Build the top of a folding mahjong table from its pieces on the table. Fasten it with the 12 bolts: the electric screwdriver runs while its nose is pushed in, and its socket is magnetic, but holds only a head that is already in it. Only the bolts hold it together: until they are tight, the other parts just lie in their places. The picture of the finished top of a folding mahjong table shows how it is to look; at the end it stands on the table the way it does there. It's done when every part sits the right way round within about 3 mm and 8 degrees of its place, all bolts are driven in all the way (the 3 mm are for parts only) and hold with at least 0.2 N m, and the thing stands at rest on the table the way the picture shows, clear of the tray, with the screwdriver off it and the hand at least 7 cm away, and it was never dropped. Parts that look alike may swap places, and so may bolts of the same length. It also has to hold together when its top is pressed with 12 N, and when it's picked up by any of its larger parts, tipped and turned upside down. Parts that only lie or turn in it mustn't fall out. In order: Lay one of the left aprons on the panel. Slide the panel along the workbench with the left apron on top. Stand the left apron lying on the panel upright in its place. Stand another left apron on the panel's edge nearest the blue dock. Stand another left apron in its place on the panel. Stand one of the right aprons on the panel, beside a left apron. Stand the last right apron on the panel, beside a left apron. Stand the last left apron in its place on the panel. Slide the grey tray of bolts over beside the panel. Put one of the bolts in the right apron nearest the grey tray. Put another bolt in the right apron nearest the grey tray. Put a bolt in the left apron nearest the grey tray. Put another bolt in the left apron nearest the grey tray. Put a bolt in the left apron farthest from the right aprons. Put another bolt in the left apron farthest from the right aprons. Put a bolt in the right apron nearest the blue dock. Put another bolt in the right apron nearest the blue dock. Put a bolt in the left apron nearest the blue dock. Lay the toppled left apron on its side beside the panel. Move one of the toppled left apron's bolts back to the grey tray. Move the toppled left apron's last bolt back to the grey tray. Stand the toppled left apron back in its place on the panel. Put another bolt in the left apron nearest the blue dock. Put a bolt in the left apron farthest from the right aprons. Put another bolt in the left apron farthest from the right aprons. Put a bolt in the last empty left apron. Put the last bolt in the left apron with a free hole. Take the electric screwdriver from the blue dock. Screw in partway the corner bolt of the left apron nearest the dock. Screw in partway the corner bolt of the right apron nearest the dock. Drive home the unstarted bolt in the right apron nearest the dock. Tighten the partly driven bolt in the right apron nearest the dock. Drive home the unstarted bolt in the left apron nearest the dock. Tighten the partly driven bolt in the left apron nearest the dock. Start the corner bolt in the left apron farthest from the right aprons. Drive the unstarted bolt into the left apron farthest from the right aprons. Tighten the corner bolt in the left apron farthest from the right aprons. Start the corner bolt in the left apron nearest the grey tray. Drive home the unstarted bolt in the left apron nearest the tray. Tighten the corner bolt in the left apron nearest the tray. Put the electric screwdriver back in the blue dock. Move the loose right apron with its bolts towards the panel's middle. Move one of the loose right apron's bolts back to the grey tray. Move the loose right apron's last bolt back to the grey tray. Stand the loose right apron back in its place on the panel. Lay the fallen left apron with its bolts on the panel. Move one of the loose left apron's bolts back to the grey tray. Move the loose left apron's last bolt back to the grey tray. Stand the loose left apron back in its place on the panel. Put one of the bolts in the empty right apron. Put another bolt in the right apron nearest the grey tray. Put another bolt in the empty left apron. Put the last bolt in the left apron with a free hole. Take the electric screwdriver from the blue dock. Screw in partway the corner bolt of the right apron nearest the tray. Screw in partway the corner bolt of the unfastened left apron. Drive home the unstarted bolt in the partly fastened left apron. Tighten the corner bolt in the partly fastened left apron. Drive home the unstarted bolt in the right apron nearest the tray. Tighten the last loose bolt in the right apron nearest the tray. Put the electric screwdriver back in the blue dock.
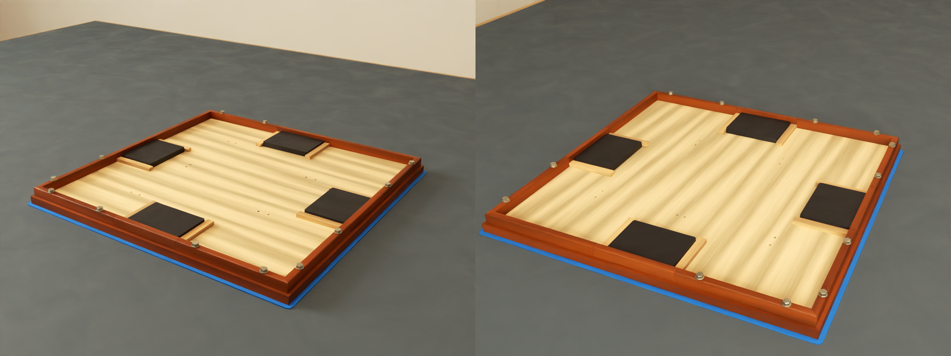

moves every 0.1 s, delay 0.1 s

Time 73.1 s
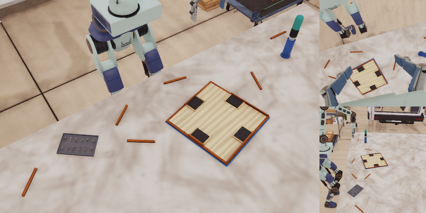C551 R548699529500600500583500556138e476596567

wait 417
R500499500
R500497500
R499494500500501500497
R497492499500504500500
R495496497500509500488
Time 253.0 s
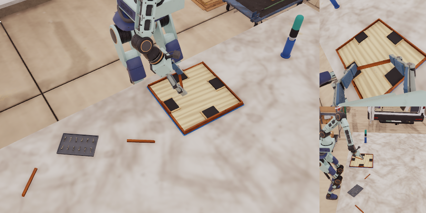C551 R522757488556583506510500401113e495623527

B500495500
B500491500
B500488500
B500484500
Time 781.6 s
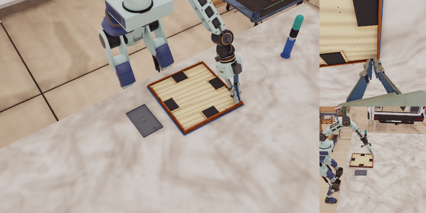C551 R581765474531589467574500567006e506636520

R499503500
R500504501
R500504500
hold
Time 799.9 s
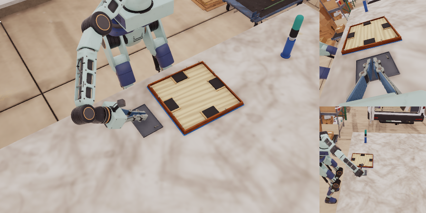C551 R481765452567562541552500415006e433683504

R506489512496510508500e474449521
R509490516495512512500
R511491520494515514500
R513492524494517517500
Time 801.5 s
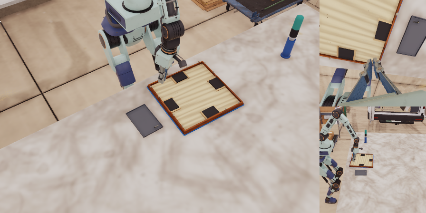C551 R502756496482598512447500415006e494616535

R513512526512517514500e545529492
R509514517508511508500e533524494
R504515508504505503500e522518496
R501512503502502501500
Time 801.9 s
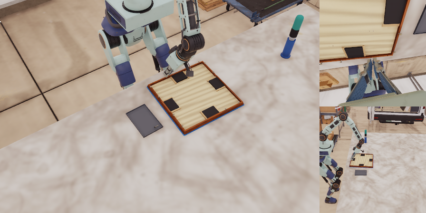C551 R507760507467588535427500432006e512627531

R500507501e509507500
R500503500
hold
hold
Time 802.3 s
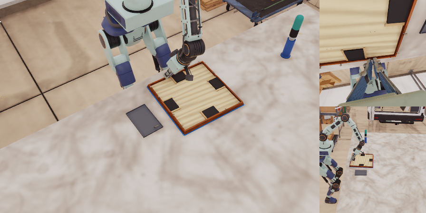C551 R508764508467587537426500433006e516631531

hold
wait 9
R500501500
R500502500e504502502
R500503500
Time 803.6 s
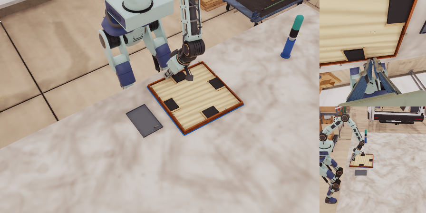C551 R508764508467587537426500433006e517631531

hold
hold
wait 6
R499500500e503500502
hold
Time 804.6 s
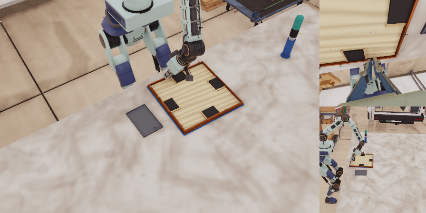C551 R508765508467587537426500433006e518631531

hold
hold
hold
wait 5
Re504500503
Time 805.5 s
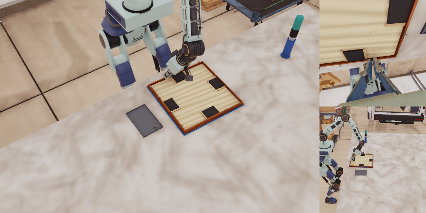C551 R508765508467587537426500433006e518631531

hold
R500501501e506502503
R500502500
R500502500e507503503
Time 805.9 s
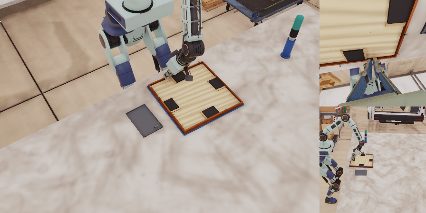C551 R508765508467587537426500433006e520632533

R499502500
R500502500
R500502500
R500502500
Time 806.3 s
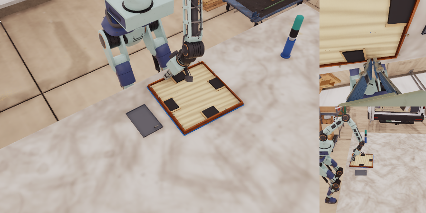C551 R507766508467587537426500433006e522633533

R500503500
R500504500
R501503500
hold
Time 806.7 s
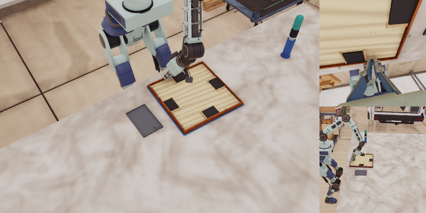C551 R508767508467587537426500433006e522634532

hold
hold
hold
hold
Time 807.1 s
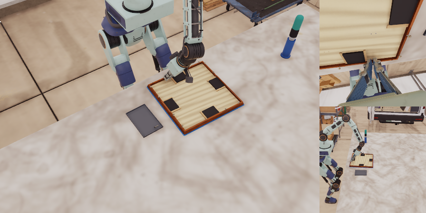C551 R508767508467587537426500433006e522634532

hold
hold
hold
hold
R500500500500500500514
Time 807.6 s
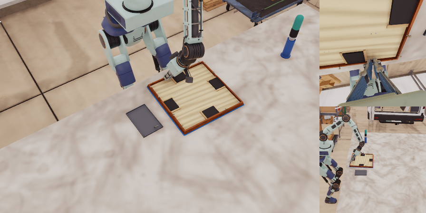C551 R508767508467587537426500433006e522634532

R500500500500500500504
hold
hold
hold
hold
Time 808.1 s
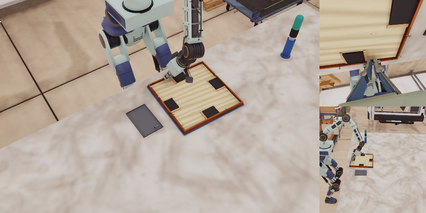C551 R508767508467587537426500433011e522634532

hold
hold
hold
hold
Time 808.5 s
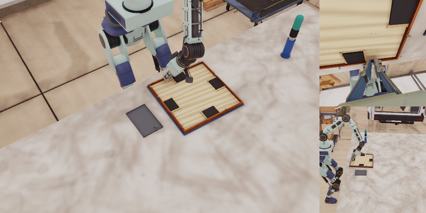C551 R508767508467587537426500433010e522634532

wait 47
R500499500
R500497500
R500494500
R500489498498498499500
R500485494496495497504
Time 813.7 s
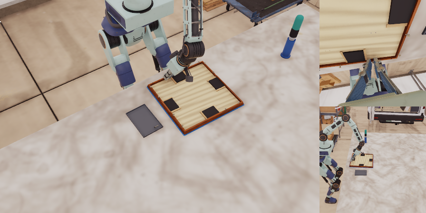C551 R508765508467587536426500433010e522633533

R500484487493490493500
R500485479489485490500
R499488471486479485500
R500491467485476481500
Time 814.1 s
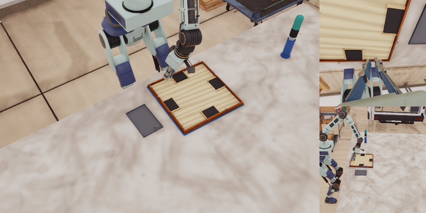C551 R508758499476596515443499418014e513621540

R499494465486474479500
R501497466488474478500
R501499469491476479505e444493482
R500500473493479481500e448500481
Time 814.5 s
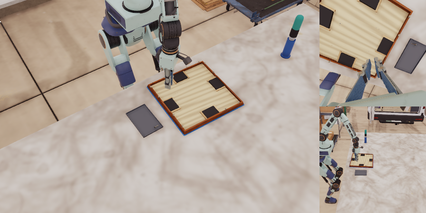C551 R508757485506600494477496403017e492614536

R500500482495486486500
R500501489497491491500
R501501495499496495497
hold
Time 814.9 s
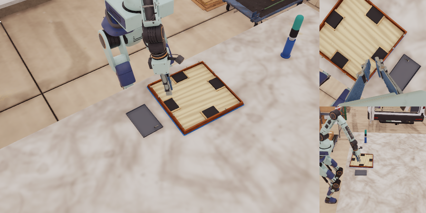C551 R508757479521597492491493401018e479615532

hold
hold
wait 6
B500497500
B500490500
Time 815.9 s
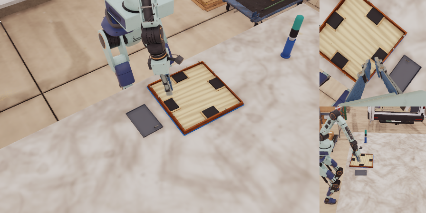C551 R508757479522597492491494401016e479615531

B500481500
B500474500
B500471500
B500470500
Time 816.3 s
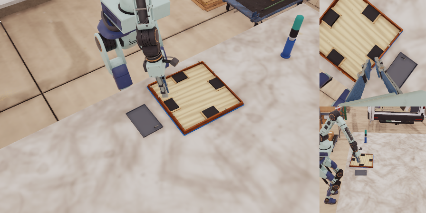C551 R501757474522597492491494401016e471615526

B500473500
B500479500
B500487500
hold
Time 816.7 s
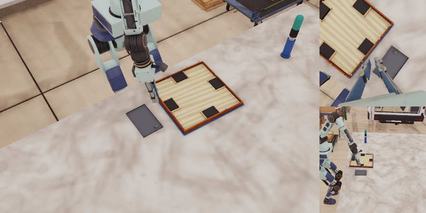C551 R492757468522597492491494401016e463615520

hold
hold
hold
hold
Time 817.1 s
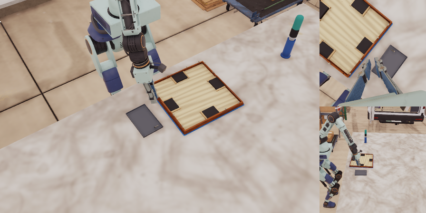C551 R492757468522597492491494401016e463615520

hold
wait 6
R500500499500499499504
R500500496500497497500
R500500491499493493500
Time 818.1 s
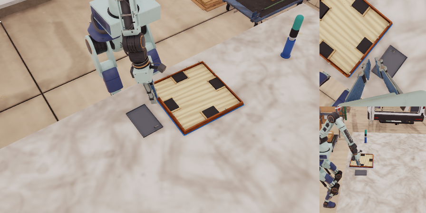C551 R492757468524597492493494400020e461616519

R501501482499485486500
R500502473500478480500e443532470
R500504466501473475500
R501506465503471472503
